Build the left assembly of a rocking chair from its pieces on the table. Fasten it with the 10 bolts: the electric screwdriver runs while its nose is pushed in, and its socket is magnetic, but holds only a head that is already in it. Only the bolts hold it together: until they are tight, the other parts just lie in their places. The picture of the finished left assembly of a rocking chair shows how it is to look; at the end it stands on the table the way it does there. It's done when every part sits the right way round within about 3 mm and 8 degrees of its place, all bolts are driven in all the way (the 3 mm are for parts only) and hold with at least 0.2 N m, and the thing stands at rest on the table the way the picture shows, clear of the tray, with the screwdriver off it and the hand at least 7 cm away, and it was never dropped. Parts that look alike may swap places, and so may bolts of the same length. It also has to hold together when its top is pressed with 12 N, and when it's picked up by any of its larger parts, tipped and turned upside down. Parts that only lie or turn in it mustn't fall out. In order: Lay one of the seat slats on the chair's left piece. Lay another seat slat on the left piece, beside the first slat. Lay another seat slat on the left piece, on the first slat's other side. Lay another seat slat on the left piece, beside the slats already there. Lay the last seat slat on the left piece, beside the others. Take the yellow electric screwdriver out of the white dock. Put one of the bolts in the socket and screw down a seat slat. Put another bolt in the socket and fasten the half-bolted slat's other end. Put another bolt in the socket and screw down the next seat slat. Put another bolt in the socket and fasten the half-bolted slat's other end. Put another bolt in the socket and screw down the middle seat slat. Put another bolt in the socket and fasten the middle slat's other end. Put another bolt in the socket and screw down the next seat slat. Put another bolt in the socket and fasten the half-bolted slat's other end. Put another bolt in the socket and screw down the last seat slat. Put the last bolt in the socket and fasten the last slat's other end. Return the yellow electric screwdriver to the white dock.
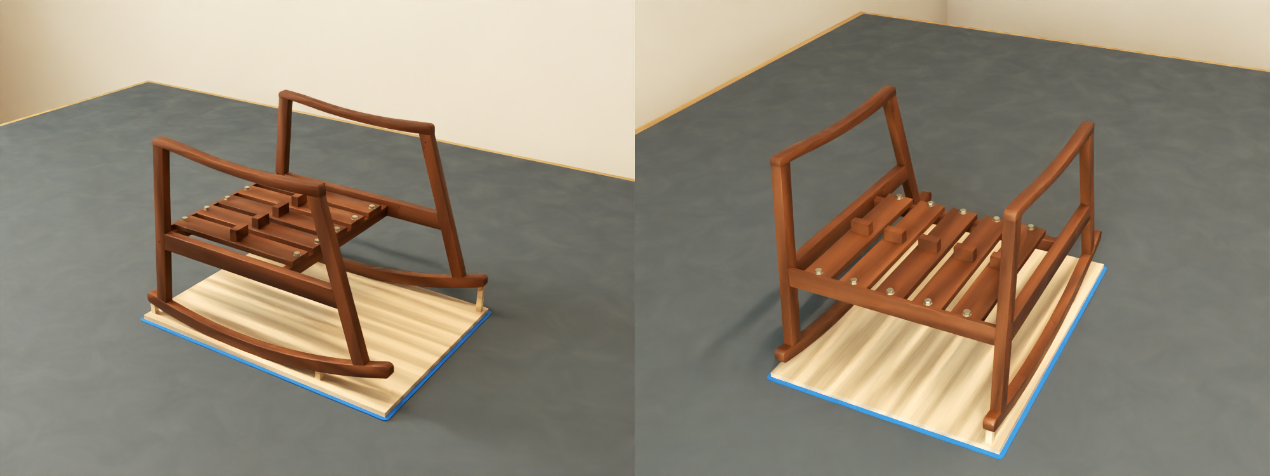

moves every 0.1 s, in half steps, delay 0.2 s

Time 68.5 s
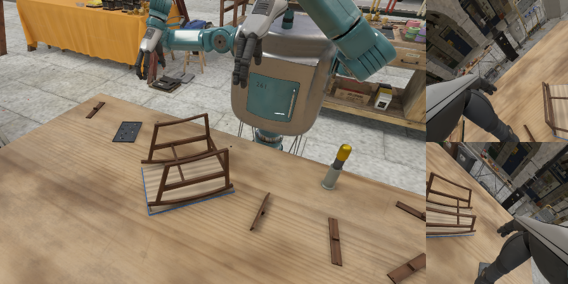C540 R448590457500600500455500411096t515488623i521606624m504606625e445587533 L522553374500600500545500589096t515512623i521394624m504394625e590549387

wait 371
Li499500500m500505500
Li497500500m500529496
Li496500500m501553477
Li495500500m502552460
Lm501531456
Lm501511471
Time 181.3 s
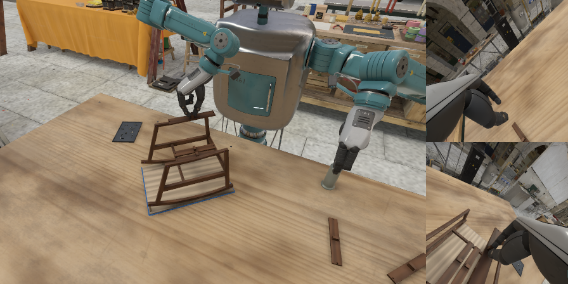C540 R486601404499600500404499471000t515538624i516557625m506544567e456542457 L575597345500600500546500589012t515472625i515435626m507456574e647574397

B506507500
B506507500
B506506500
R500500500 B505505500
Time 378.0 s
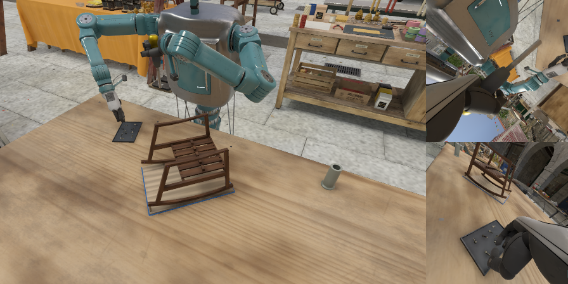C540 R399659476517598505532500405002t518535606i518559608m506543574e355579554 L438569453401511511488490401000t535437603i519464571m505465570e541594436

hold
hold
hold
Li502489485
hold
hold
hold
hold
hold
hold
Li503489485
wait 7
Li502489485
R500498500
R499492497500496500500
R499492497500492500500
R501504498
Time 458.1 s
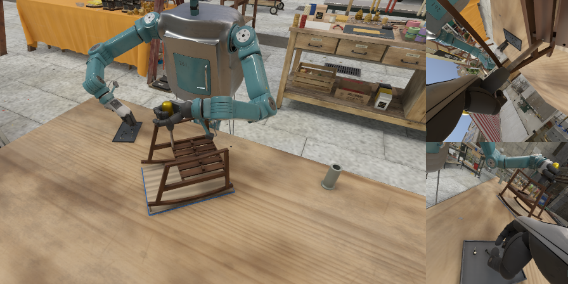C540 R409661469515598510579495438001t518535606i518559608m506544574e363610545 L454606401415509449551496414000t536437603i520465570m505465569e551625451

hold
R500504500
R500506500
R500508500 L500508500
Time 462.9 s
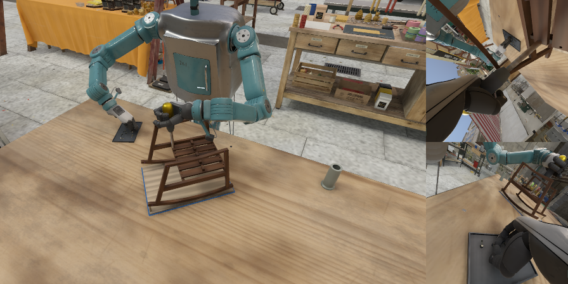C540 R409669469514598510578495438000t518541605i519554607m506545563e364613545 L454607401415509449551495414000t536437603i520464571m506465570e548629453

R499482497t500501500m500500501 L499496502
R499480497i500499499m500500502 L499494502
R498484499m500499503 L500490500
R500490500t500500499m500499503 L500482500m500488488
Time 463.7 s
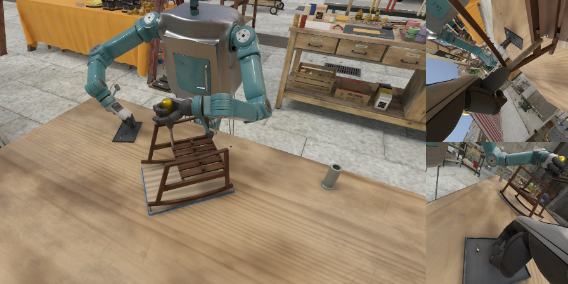C540 R409665469514598510578495438000t518540605i519554607m506544566e364611545 L454603401415508449551496414000t536437603i520464571m506465570e547627452

Rm500500502
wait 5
Lm499488488
hold
hold
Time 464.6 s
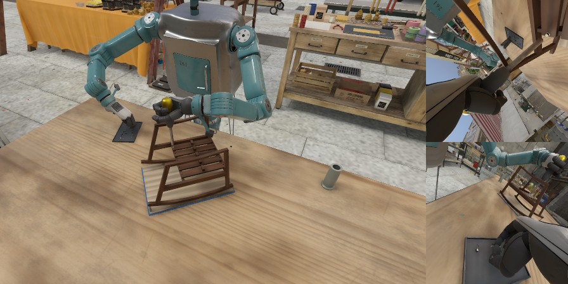C540 R409665469514598510578495438000t518540605i519554607m506544569e364611545 L454603401415508449551496414000t536437603i520464571m506465570e547627452

hold
hold
hold
Lm501488488
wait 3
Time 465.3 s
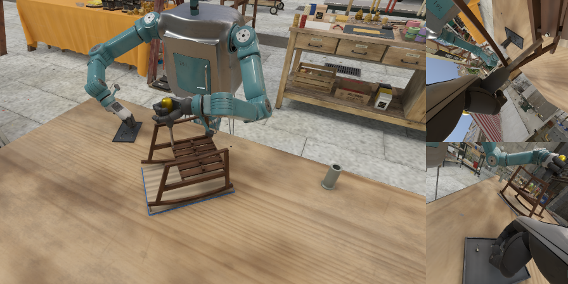C540 R409665469514598510578495438000t518540605i519554607m506544569e364611545 L454603401415508449551496414000t536437603i520464571m506465570e547627452

hold
hold
hold
hold
Li501490484
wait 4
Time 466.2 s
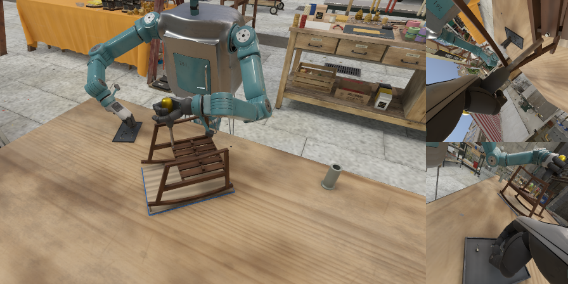C540 R409665469514598510578495438000t518540605i519554607m506544569e364611545 L454603401415508449551496414000t535437603i519465570m505465569e547627452

Li502489485m500488488
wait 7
Li503489485
R502496501i500498499 L500498500
R509484499503502497500t501502500m500500499 L500492500
R517470494507504494500t501502499m500500498 L500482500
R533462487514508490500 L500474500
R544460480520510486500i500497499m500501498 L500468500
R544462480524512481500t500502499 L500462500
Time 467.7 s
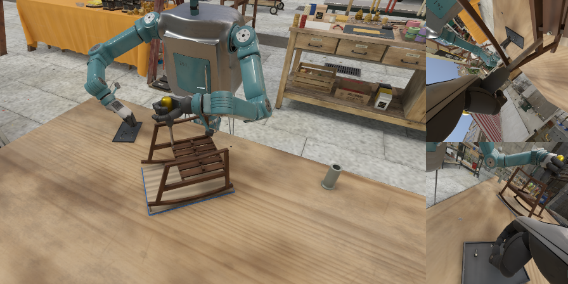C540 R412660468517598513577495436000t518540606i519554607m506544568e364610542 L454600401415508449551496414000t536437603i520465570m505465569e547626451

R537466480523514479500 L502452501
R532472484524514477500m500500499 L502446501
R528476487524514477500 L501442503502502501500
R526480486522514476500 L498442506
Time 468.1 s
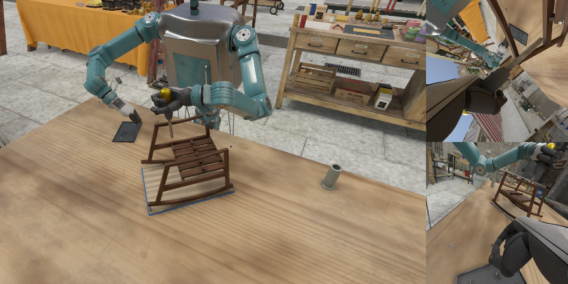C540 R421653465532591527570496428000t518540606i519553608m506545566e367610535 L454591401415508448551496414000t536437603i520465570m505465569e546621447

R524482488522512476500e511504481 L495444513i502489485
R521484489522512476500 L490454528500502500500
R521486489520514475500 L485464541
R521488491520514475500 L484474549500504500500
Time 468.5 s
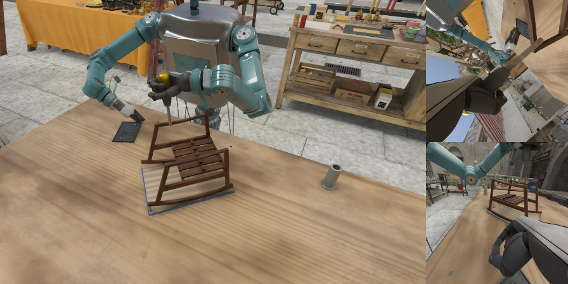C540 R427648462550578537562497422000t518540606i519553608m507544565e370611531 L454580403414508449551497414000t536437603i520465570m505465569e545616444

R519486490520514475500 L485482552
R519486490519514473500 L484490554502504501500
R520486492517514472500 L482496555
R520486492517514472500 L481496557e502506505
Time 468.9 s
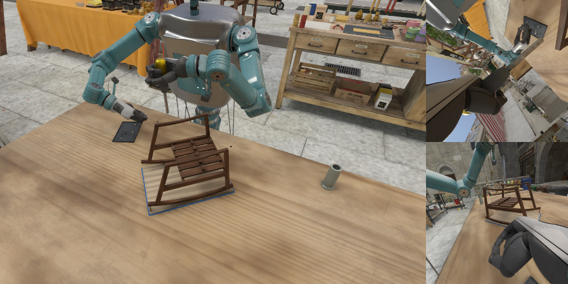C540 R432644460567561542554499416000t518540606i519553608m507544565e372615530 L450575413413508451549497413000t536437603i520465570m505465569e544617444

R522486493517514472500 L483498556500502500500
R522486493517514472500 L484500554500504500500
R522488493515514471500 L482502553m500488489
R522486491513512471500 L482502555
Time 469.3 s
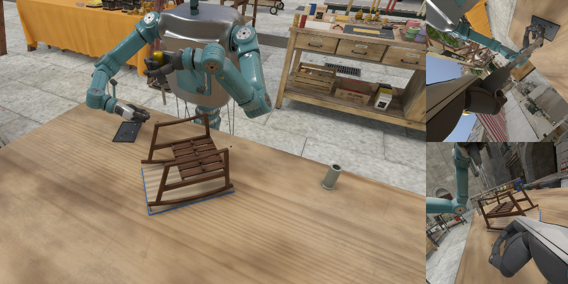C540 R437640459582541541545499410000t518540606i519553608m507544565e375619531 L447575425412507452548497412000t536437603i520465570m505465569e544618445

R524484492513512471500 L484502554502502501500
R525480490513514471500 L486504548
R528476489511514470500e511522511 L487506542
R536472488511514470500 L489506534
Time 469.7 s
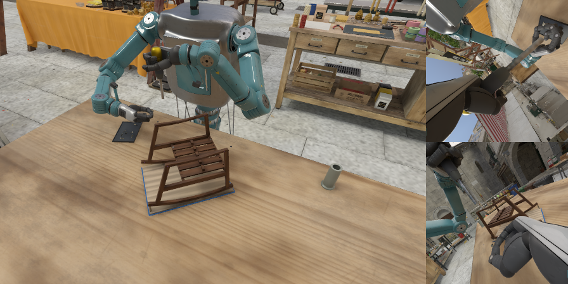C540 R442636456592518535536500407000t518540606i519553608m507544565e378625533 L443575437412507454546498411000t536437603i520465570m505465570e543620446

R541468488511514470500 L492508527
R545460487509512471500 L498512516
R543456488507510475500 L500512506
R531460492504506484500e521518501 L500512500
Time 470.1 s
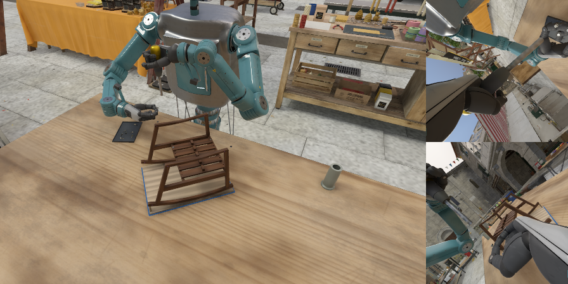C540 R450629453596495527527501404000t518540606i519553608m507544565e382630534 L441577443412507454546498411000t536437603i520465570m505465570e542622447

R512466496 L501508498
R503480499501502498500 L500506500
R500488500
hold
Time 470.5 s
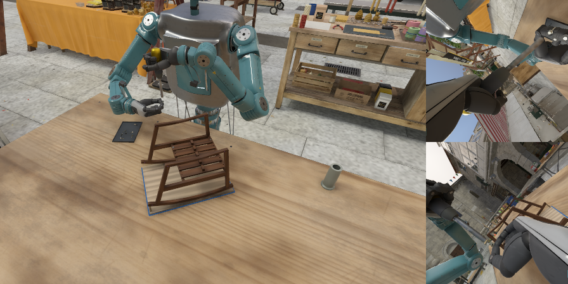C540 R455620452596485523523501403000t518540606i519553607m507544565e384632534 L441579444412507454546498411000t536437603i520465570m505465570e543623448

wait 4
Lm500488488
hold
hold
Rt500503498
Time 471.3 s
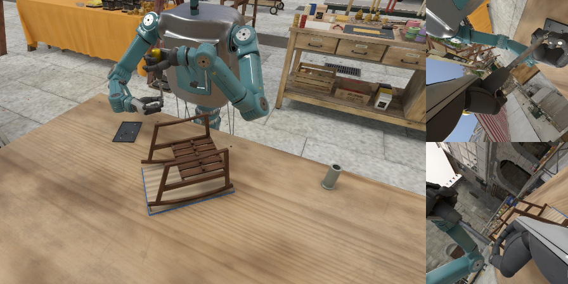C540 R455620452596485522523501403000t518540606i519553607m507544565e384632534 L441579444412507454546498411000t536437603i520465570m505465569e543624448

hold
Li501489485
hold
hold
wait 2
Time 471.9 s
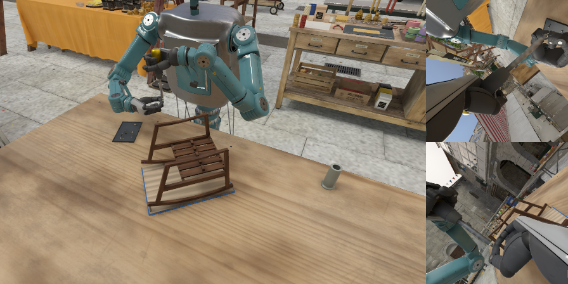C540 R455620452596485522523501403000t518540606i519553608m507544565e384632534 L441579444412507454546498411000t535437603i519465570m505465569e543624448

Li502489485
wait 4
Li503489486m501488489
hold
hold
hold
Lm500488488
hold
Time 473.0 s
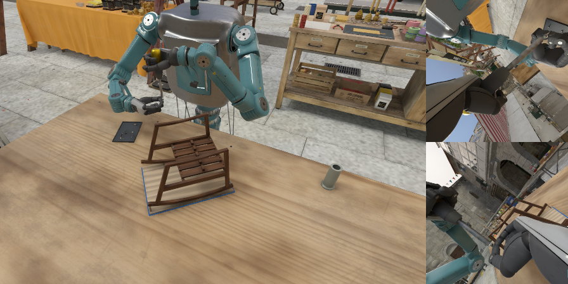C540 R455620452596485522523501403000t518540606i519553608m507544565e384632534 L441579444412507454546498411000t536437603i520464571m506465570e543624448

hold
Li502490485
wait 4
R500498500501492498500
R500496500501482496500
R501496498500478496500
R501496498500478496500 Li501490485
R500496500501476496500
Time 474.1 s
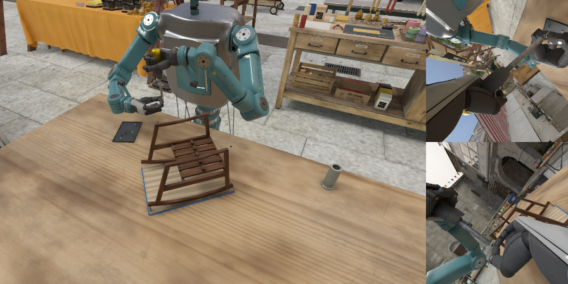C540 R455619452594483530531501405000t518540606i519553608m507544565e386631530 L441579444412507454546498411000t536437603i520464571m506465570e543624448

R500494500501476496500e528496464
R502496501501482496500 Lm500488488
R502498501501490498500
R500498500500494500500
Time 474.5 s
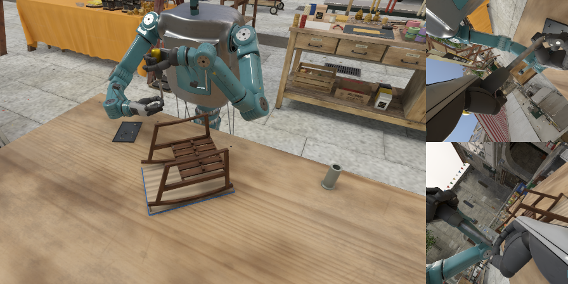C540 R455618452587480545546500411000t518540606i519553607m507544565e391630523 L441579444412507454546498411000t535437603i519464571m506465570e543624448

R498498499500496500500 L500500500
R499498497500496500500
R501498498500496500500
R503498499500496500500
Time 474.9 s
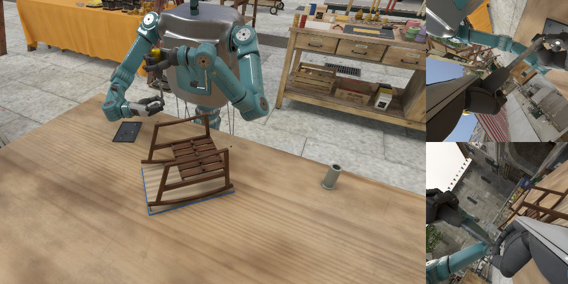C540 R455618452585480549550501413000t518540606i519553608m507544565e392629521 L441579444412507454546498411000t535437603i519464571m506465570e543624448

R503500499500496500500i500498499 Li502490485
R502500501500494500500
hold
R501498503500496500500
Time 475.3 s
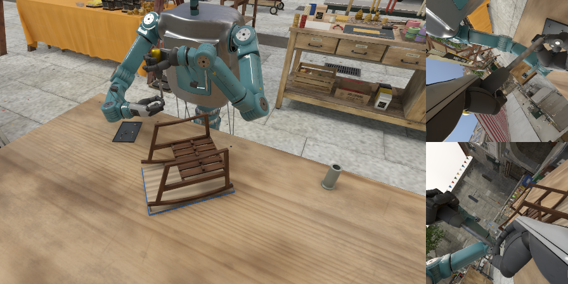C540 R455618452583479551553501415000t518540606i519553608m507544565e393628519 L441580444412507454546498411000t535437603i519464570m506465570e543624448

R499498502500494500500
R497500501500494500500
R498500499500496500500
R501500498500496500500 Lm499488488
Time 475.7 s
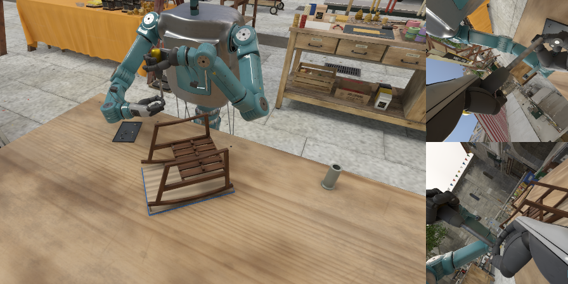C540 R455618453581479555556501417000t518540606i519553608m507544565e394627518 L441579444412507454546498411000t535437603i520464570m506465570e543624448

R501498498500494500500 Li502490484
hold
R502498501500496500500
R502500501500494500500
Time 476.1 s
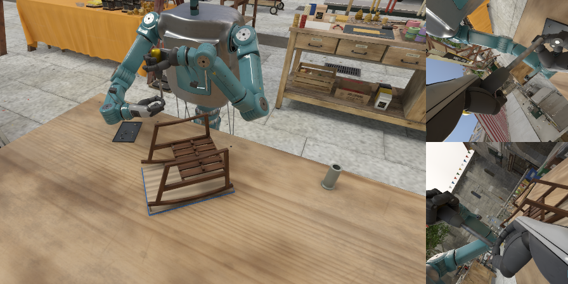C540 R455618452579479557559501419000t518540606i519553608m507544565e395626516 L441579444412507454546498411000t536437603i519465570m505465569e543624448

Lm501488488
hold
R499504502499498502500
R499508502
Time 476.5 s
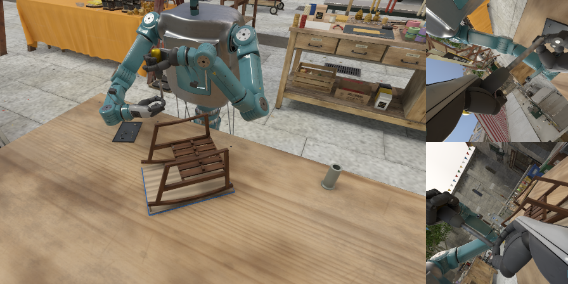C540 R455618453578479560561501421000t518540606i519553608m507544565e396625514 L441580443412507454546498411000t536437603i519465570m505465569e543624448

R500512500500500500500 Li503490485
R500514500
R500512500
R500508500
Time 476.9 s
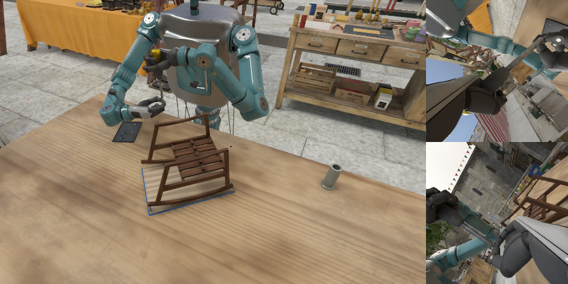C540 R455619453577480560561501421000t518540606i519553608m507544565e397625514 L441580443412507454546498411000t536437603i520465570m506465569e543624448

R500504500t500502500
R500504500 L500500500501500498500
hold
R500498500t500502499i500498499
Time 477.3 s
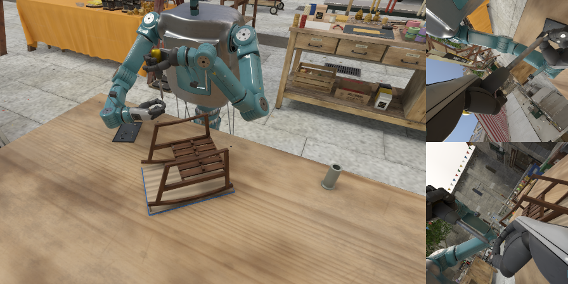C540 R455621453577480560561501421000t518541605i519553607m507544565e397626514 L441580444412507454546498411000t536437603i520465570m506465569e543624448

R500498500 Li502489485
hold
hold
hold
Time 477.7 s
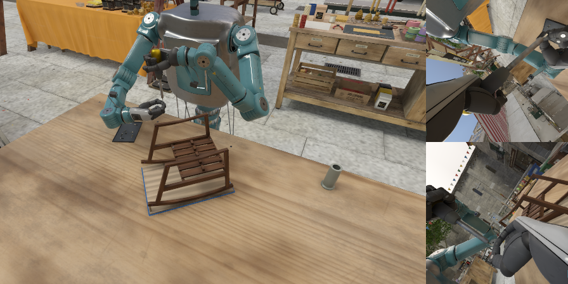C540 R455621453577480560561501421000t518541606i519553608m507544565e397626514 L441580443412507454546498411000t536437603i520465570m506465569e543624448

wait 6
Li501489485
hold
hold
hold
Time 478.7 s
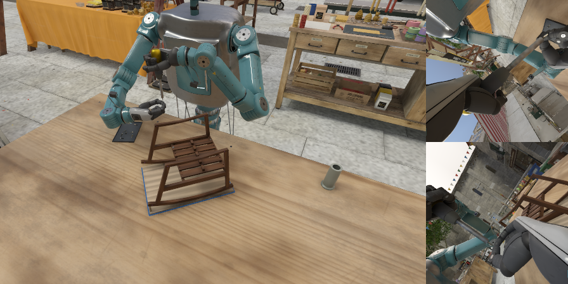C540 R455621453577480560561501421000t518541606i519553608m507544565e397626514 L441580443412507454546498411000t536437603i519465570m506465569e543624448

hold
Li502489485
Lm500488489
hold
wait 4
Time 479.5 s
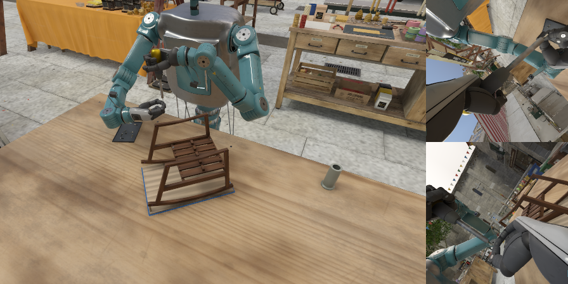C540 R455621453577479560561501421000t518541606i519553608m507544565e397626514 L441580443412507454546498411000t535437603i519465570m505465570e543624448

Li503489485
hold
hold
hold
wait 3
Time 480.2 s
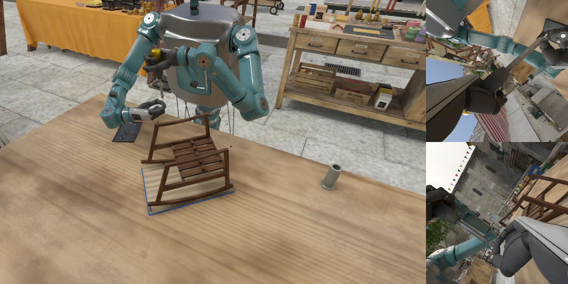C540 R455621453577480560561501421000t518541606i519553608m507544565e397626514 L441580443412507454546498411000t536437603i520465570m505465570e543624448

hold
Lm500488488
Li502489485
hold
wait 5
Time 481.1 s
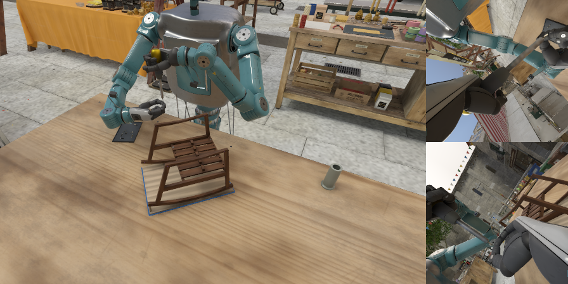C540 R455621453577480560561501421000t518541606i519553608m507544565e397626514 L441580443412507454546498411000t536437603i520465570m505465569e543624448

hold
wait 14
R492506499497502503500 L505492498
R475518493493504508500 L512480492
R457528495486508520500m500500501 L527468480500502500500
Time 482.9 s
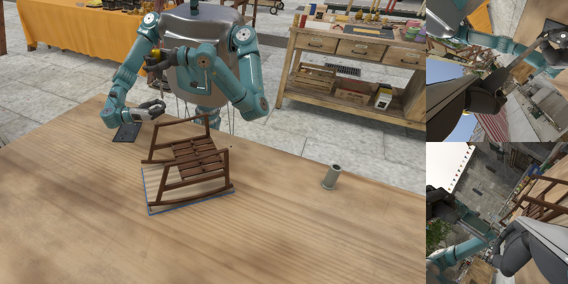C540 R455621453577480560561501421000t518541606i519553608m507544565e397625514 L441580443412507454546498411000t536437603i520465570m505465569e543623448

R445532505473514539500t500499500i500500499m500500502 L548464462
R442532513462520556500t500497500i500503500m500499507 L566466450501504498500
R448526515455522569500t500496501i500504501m500500505 L577470441501508498500
R456522516455524575500t500496501m500501504e409460566 L583478437500508500500
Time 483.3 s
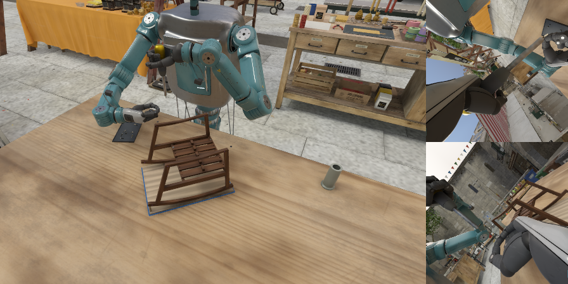C540 R446628452584505554555501416000t518541606i519553607m507544567e387622519 L448573438411507455545498411000t536437603i520465570m505465569e548619446

R461518518459526576500m500500502 L586490436500508500500m501488489
R465520519462526578500t500498500i499502500m500499503 L583504437500508500500
R466522522466524579500 L581520436500508500500
R462530522469524578500t500499500 L574540440
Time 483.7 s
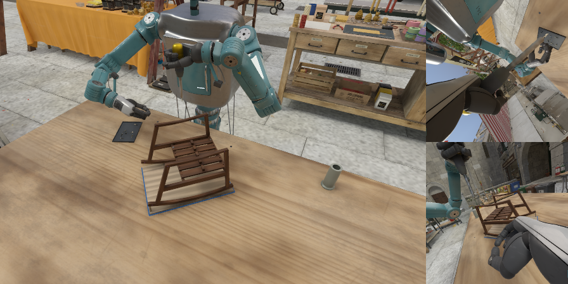C540 R436635455572563529538499408000t518537607i519557608m507544572e370613533 L466570425408506460540498408000t536437603i520465570m506465569e557617447

R453538523471522577500t500499500 L567558446499502497500
R440546523480518561500 L560572454
R430554521489512536500 L554582458501500498500i501489486
R429558518496506518500 L544582467m500488489
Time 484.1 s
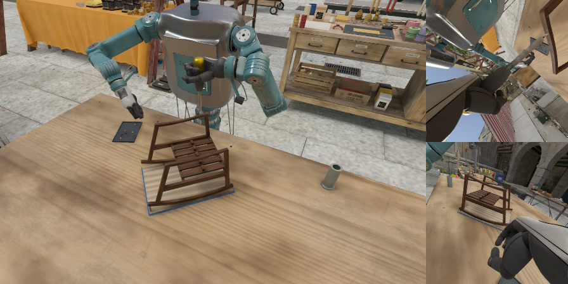C540 R425644459529596503524496403000t518536606i518558608m507543574e363605541 L481579413407506463536497407000t536437603i520465570m506465569e562620451

R437558515 L530578477
R453550510499500502500 L518564487
R473540505 L508548495
R489528500 L503530499i502489485
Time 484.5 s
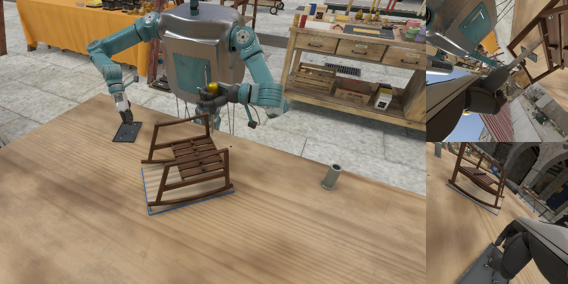C540 R411656462518598499520495402000t518535606i518558608m507543574e361607550 L489595407407506464536497407000t535437603i519464570m506465569e565626456

R498518499 L497518501m500488488
R500508500 L497508501
hold
hold
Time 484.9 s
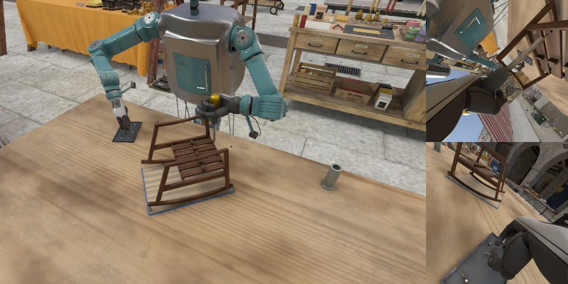C540 R409661462518598498520495402000t518535606i518558608m507543574e361608551 L490601407407506463536497407000t535437603i519464570m506465569e565628458

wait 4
Li503489485
hold
Lm499488489
hold
